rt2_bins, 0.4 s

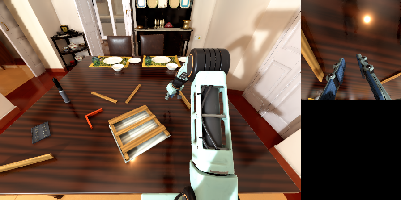R 720 -21 101, 42 10 -90, -45 89 -11, 34. Base. Camera 4 134 690, 75 -1 -66, -1 -100 0

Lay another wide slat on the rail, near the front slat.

0 137 101 128 153 124 86 193 128 128 128
